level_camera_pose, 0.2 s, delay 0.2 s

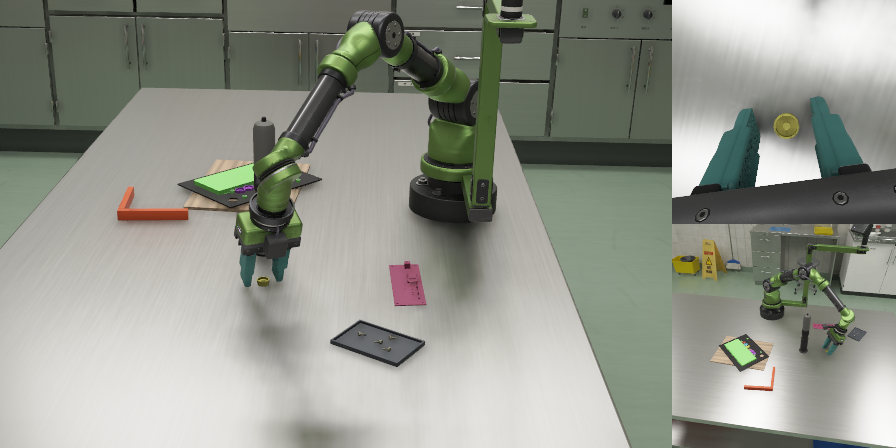R -113 693 1468, -14 93 34, 92 0 39, 43. Camera 712, 0 38 92, 100 -1 0
R472673617486593534592500539043

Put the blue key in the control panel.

R472669616497600508592500539044
